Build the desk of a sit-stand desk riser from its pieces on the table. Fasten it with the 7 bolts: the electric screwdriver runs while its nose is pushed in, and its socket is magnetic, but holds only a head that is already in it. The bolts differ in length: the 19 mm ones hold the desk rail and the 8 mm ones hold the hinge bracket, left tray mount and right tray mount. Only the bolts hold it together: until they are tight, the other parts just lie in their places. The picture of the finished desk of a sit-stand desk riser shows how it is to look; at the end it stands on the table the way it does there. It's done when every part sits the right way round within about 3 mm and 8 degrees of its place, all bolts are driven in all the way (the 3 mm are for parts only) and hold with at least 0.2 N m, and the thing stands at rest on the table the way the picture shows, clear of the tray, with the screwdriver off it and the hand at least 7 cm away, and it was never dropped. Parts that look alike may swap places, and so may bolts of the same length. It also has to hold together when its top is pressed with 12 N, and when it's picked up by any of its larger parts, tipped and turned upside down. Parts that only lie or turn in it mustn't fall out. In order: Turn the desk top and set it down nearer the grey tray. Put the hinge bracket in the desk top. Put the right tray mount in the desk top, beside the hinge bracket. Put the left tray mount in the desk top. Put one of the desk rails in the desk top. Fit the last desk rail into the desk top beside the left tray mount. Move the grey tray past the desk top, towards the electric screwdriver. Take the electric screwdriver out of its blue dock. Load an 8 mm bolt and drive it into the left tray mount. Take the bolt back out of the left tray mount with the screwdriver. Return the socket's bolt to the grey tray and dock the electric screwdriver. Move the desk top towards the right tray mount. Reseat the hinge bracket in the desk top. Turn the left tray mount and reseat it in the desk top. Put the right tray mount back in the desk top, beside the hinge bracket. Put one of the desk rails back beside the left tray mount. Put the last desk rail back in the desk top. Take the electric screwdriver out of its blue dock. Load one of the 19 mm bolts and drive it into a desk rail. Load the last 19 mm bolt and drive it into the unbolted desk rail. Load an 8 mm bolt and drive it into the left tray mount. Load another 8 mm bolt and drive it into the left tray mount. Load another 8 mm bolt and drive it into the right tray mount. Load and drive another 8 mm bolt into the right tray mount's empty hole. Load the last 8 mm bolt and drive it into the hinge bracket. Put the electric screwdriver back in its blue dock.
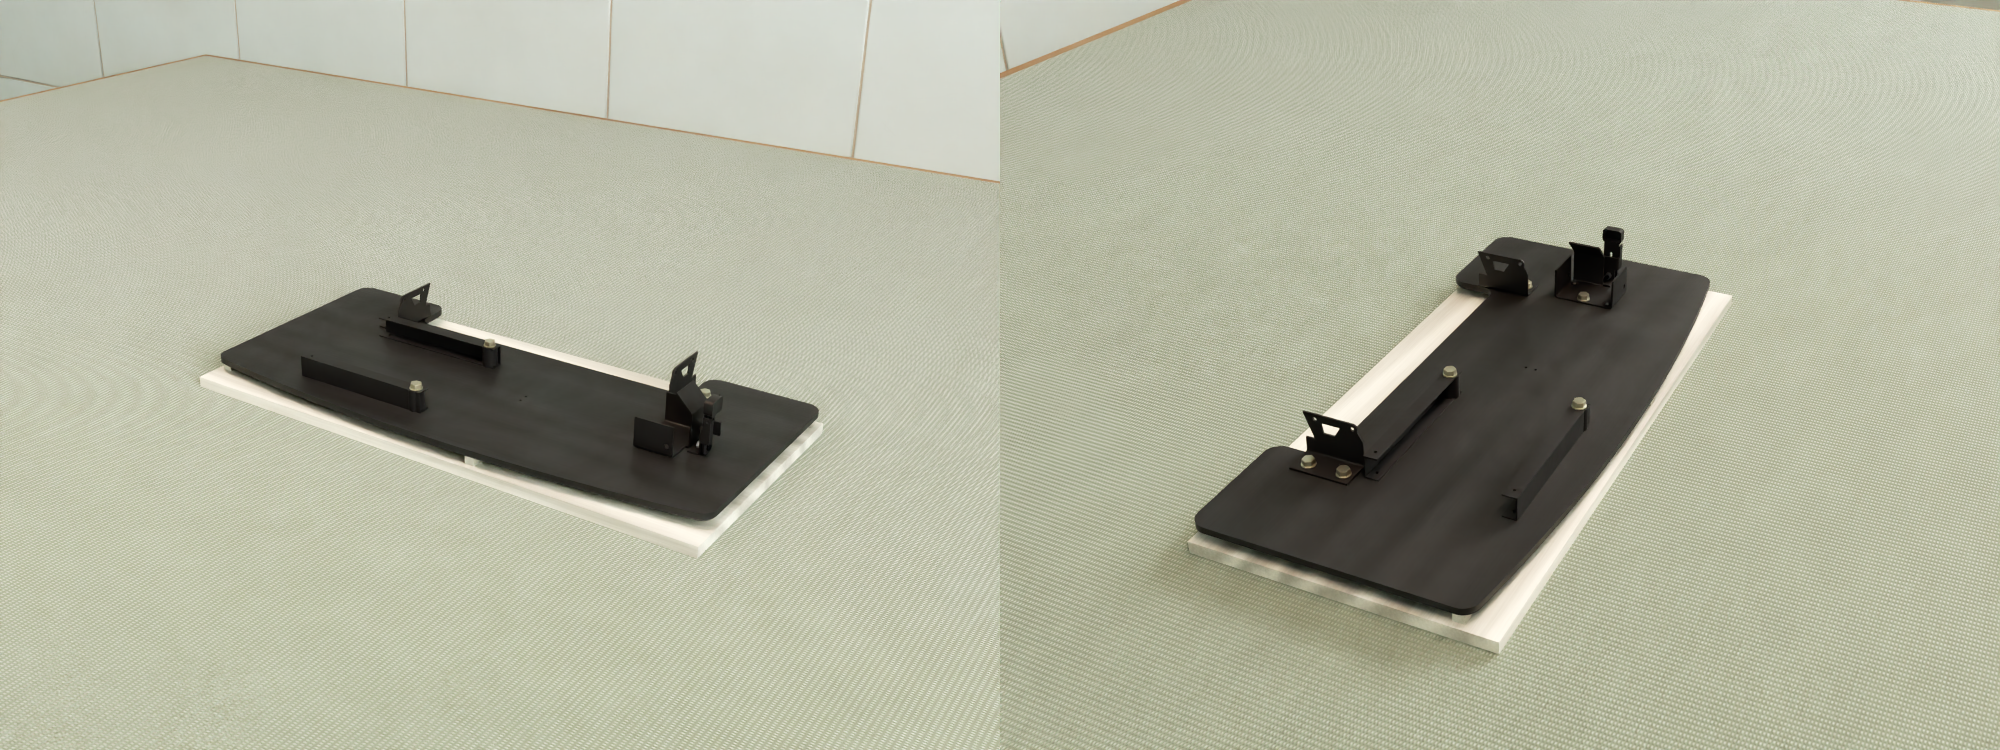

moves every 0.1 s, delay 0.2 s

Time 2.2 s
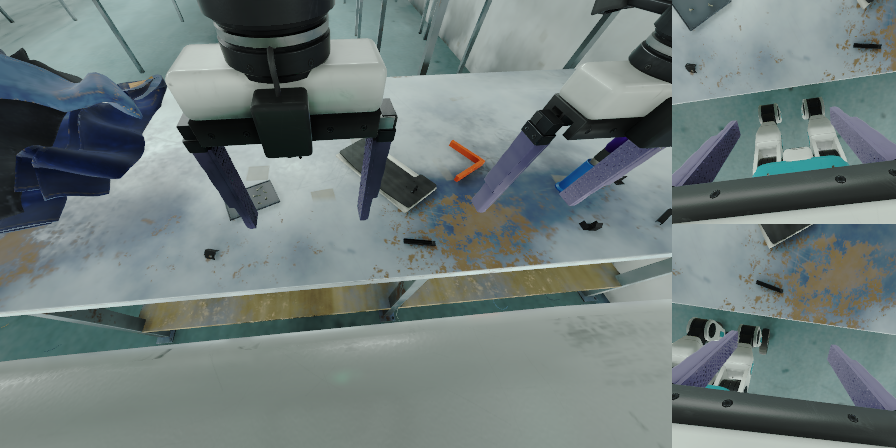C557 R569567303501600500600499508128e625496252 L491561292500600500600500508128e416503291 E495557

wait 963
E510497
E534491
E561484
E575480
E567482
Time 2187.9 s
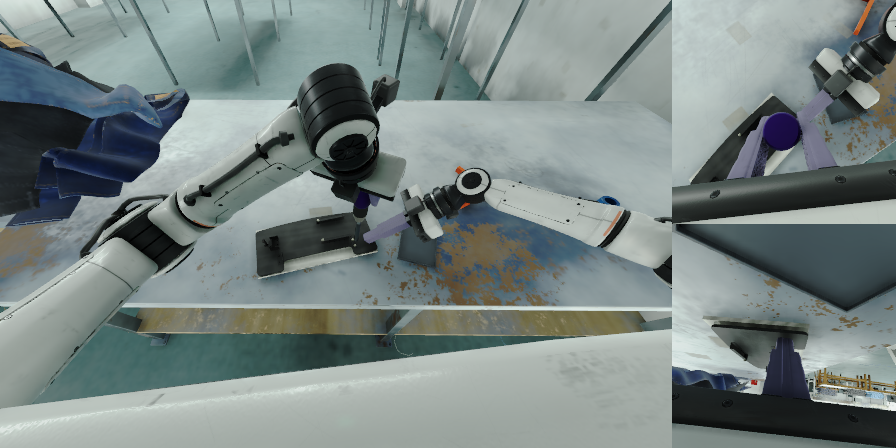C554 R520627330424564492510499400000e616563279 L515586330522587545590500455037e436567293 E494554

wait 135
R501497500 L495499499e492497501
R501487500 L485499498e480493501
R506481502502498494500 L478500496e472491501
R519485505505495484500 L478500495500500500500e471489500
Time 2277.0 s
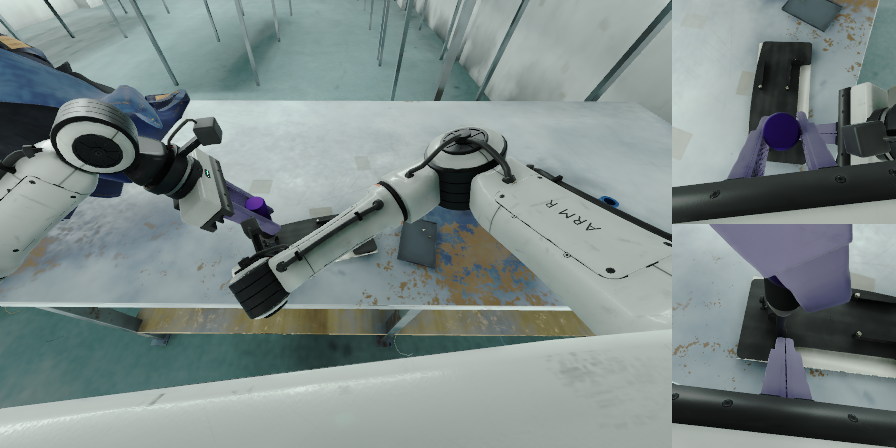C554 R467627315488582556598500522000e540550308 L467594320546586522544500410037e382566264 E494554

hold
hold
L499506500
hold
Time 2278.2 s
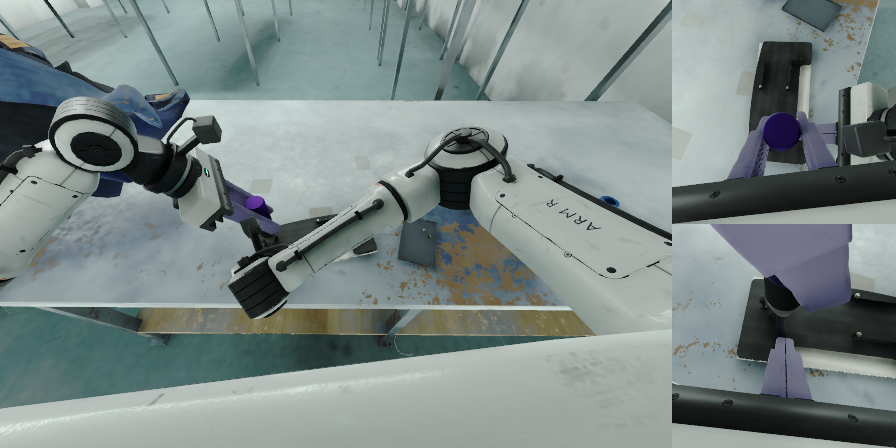C554 R467627315488582556598500522000e540549308 L467594320546586522543500410037e383568264 E494554

hold
hold
hold
hold
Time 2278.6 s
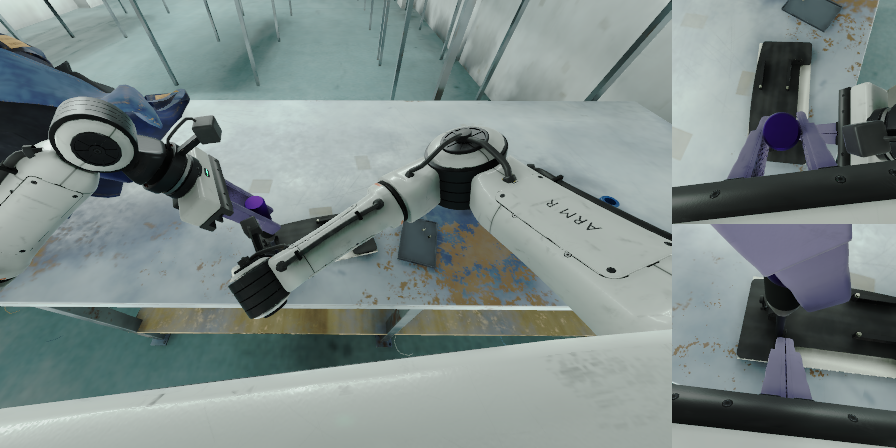C554 R467627315488582556598500522000e540549308 L467594320546586522543500410037e383568264 E494554

hold
hold
hold
hold
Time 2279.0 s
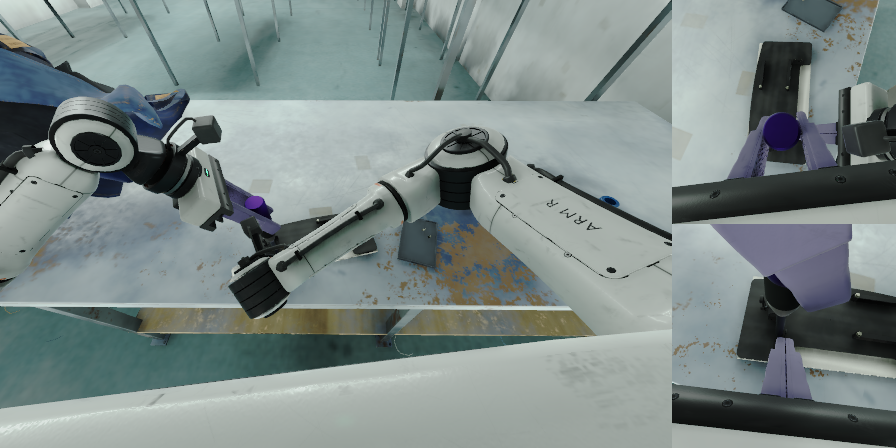C554 R467627315488582556598500522000e540549308 L467594320546586522543500410037e383568264 E494554

hold
hold
hold
hold
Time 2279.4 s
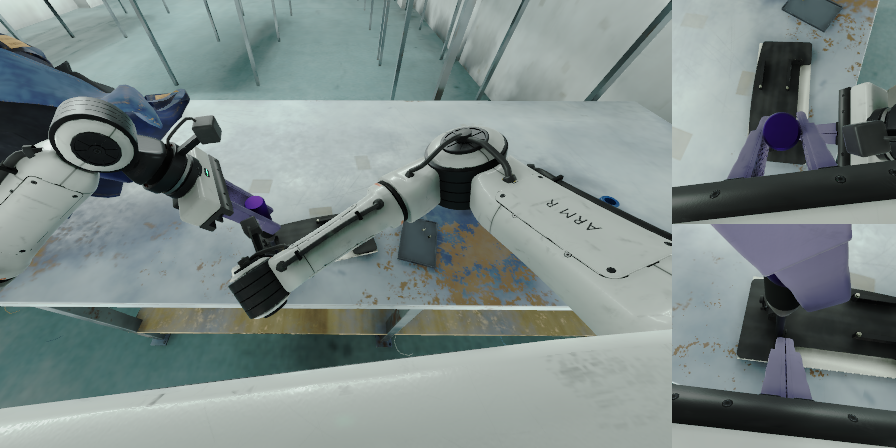C554 R467627315487582556598500522000e540549308 L467594320546586522543500410037e383568264 E494554

hold
hold
hold
hold
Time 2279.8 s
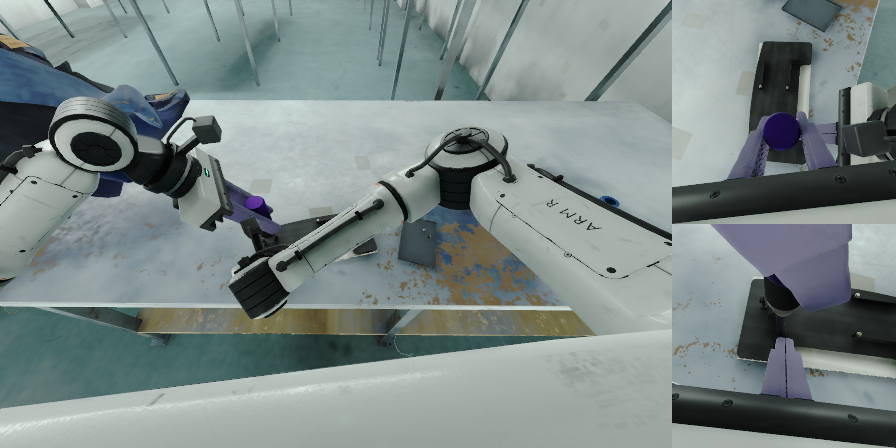C554 R467627315488582556598500522000e540549308 L467594320546586522543500410037e383568264 E494554

hold
hold
hold
hold
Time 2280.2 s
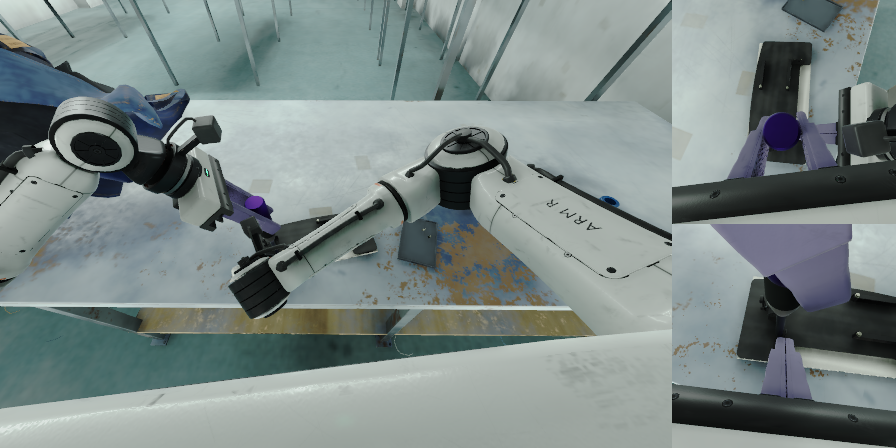C554 R467627315488582556598500522000e540549308 L467594320546586522543500410037e383568264 E494554

hold
hold
hold
hold
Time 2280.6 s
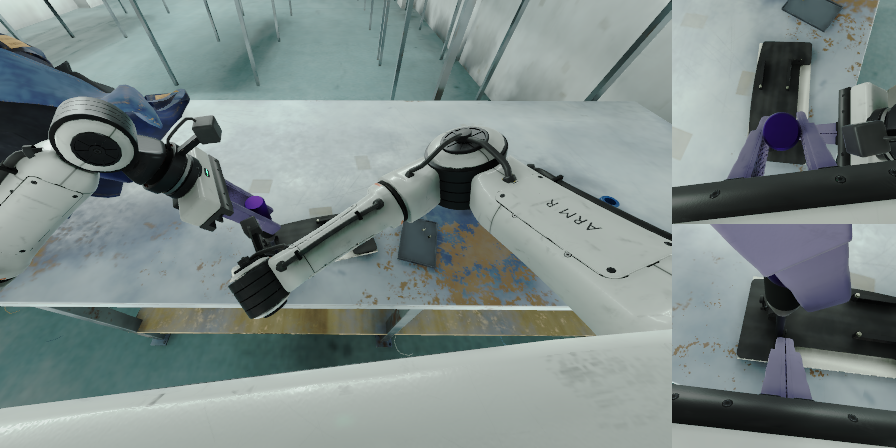C554 R467627315488582556598500522000e540549308 L467594320546586522543500410037e383568264 E494554

hold
hold
hold
hold
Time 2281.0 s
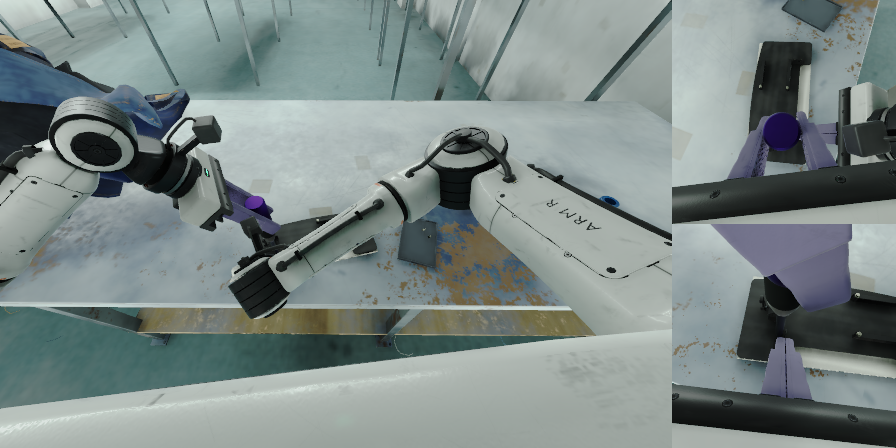C554 R467627315488582556598500522000e540549308 L467594320546586522543500410037e383568264 E494554

hold
hold
hold
hold
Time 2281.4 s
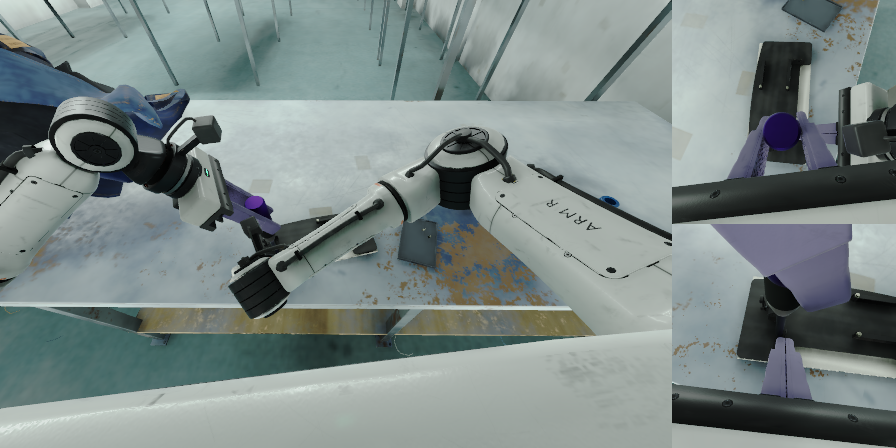C554 R467627315488582556598500522000e540549308 L467594320546586522543500410037e383568264 E494554

hold
hold
hold
hold
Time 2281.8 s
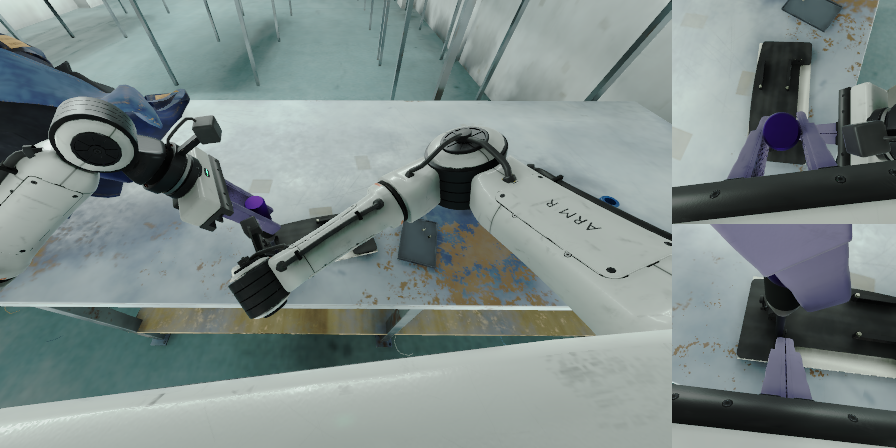C554 R467627315488582556598500522000e540549308 L467594320546586522543500410037e383568264 E494554

hold
hold
hold
hold
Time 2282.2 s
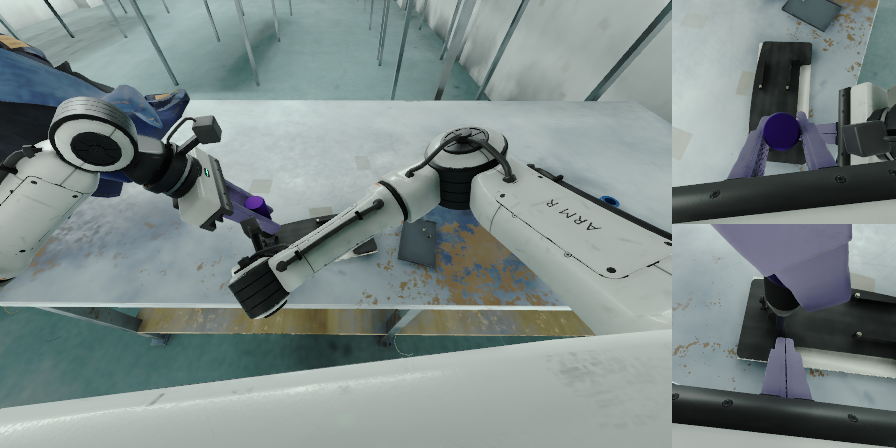C554 R467627315487582556598500522000e540549308 L467594320546586522543500410037e383568264 E494554

L500505500
L500504500
L500502500
L500501500
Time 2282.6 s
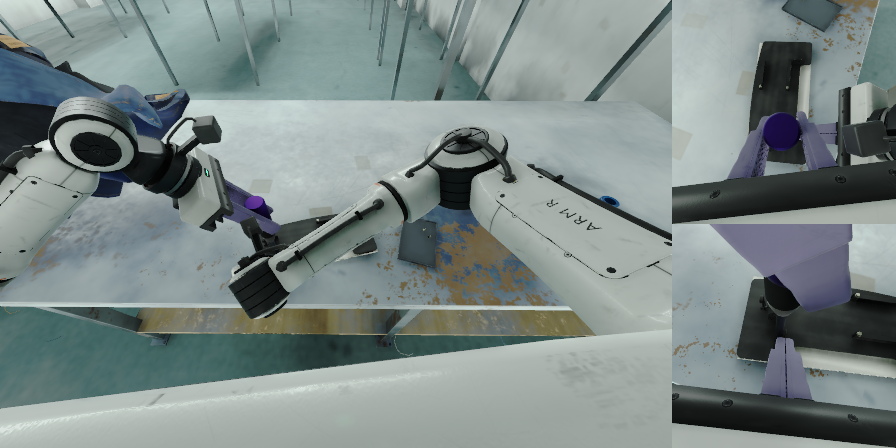C554 R467627315488582556598500522000e540549308 L467594320546586522544500410037e383568264 E494554

L500501500
L500501500
L500501500
hold
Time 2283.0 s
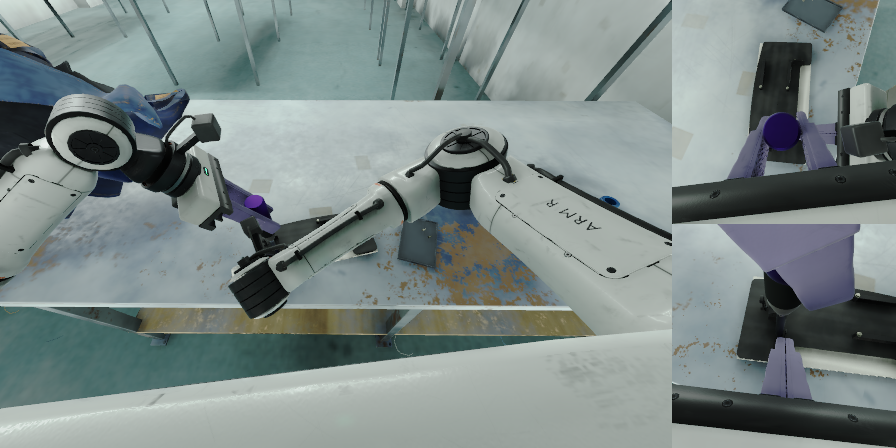C554 R467627315488582556597500522000e540549308 L467593320546586522544500410037e383568264 E494554

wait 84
L500501500
L500500500
R500500501
hold
hold
R500500501
hold
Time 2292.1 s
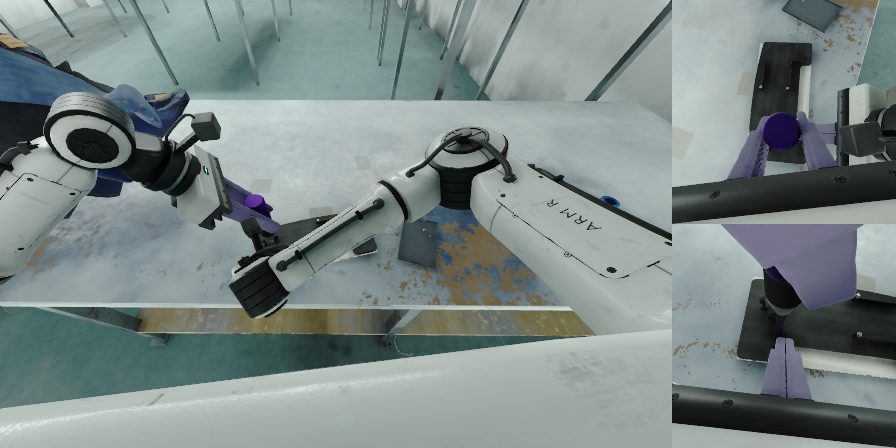C554 R467627315487582556597500522000e540549308 L467593320546586522544500410037e383568264 E494554

R500501500
R500501500
hold
hold
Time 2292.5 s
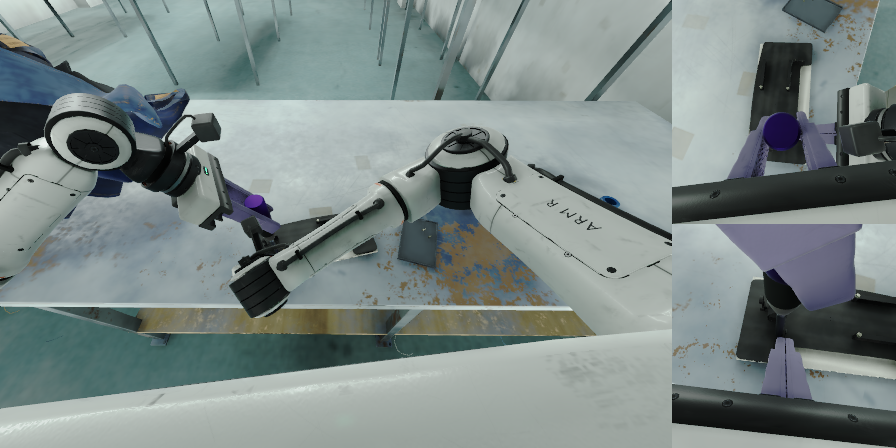C554 R467627315487582556597500522000e540549308 L467593320546586522544500410037e383568264 E494554

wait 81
L499501500
L499505500
L500507500
L500507500
hold
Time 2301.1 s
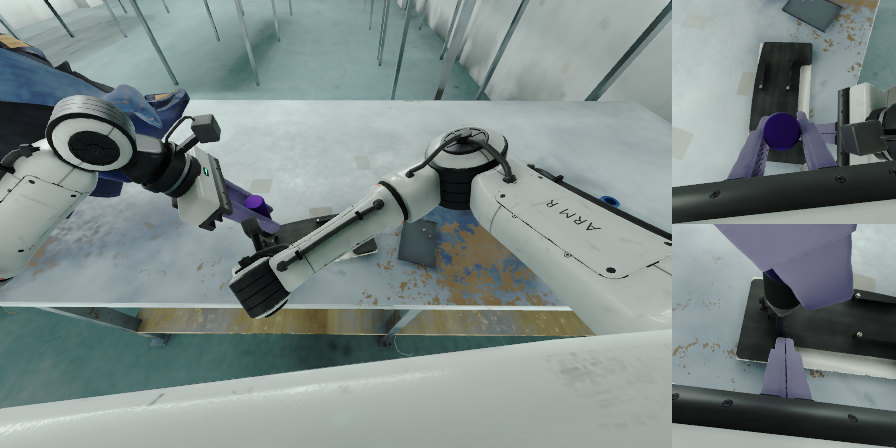C554 R467627315487582556597500522000e540549308 L467594320546586522543500410037e383568264 E494554

hold
L500505499
L500506499
hold
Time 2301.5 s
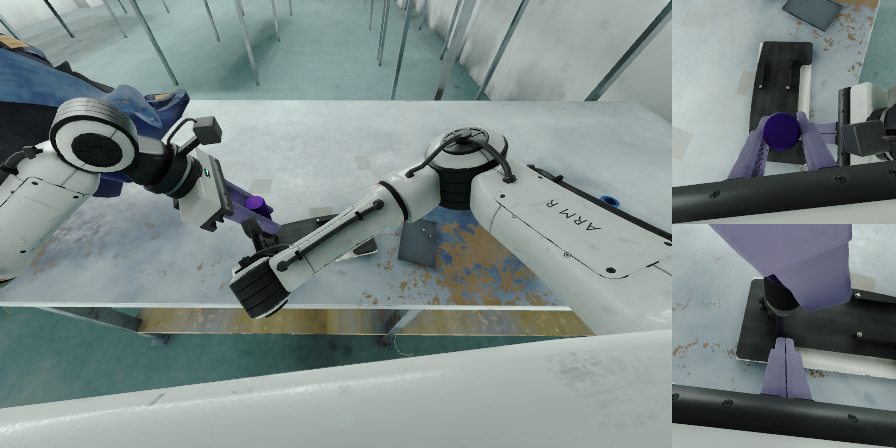C554 R467627315487582556597500522000e540550308 L467594320546586522543500410037e383568264 E494554

L500507500
hold
hold
hold
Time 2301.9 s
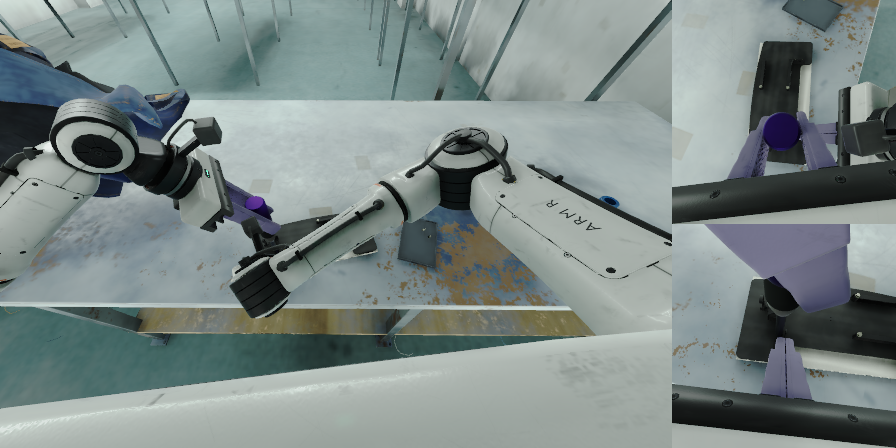C554 R467627315487582556597500522000e540550308 L467594321546586522544500410037e383568264 E494554

hold
hold
hold
hold
